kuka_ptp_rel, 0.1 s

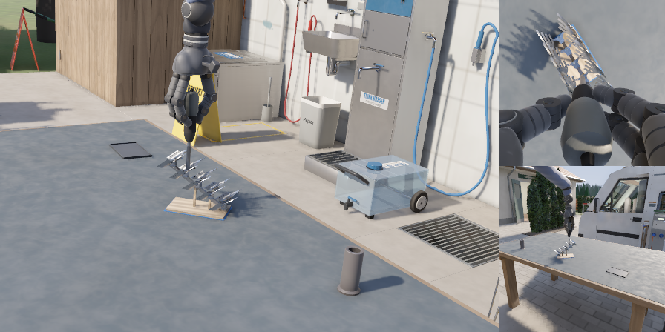R joints 88 49 -113 58 -67 11 94, 878 -643 247, 1 0 -100, 99 14 0, 19, tips 0 -21 176, 15 21 178, -15 19 178. Torso joints 947. Base. Camera 1628 721 657, -54 -78 -32, -84 54 8

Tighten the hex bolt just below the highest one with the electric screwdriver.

PTP_REL {A1 -0.04, A2 -0.06, A3 0.00, A4 -0.09, A5 0.03, A6 0.02, A7 -0.02}
GRIP(4.4)
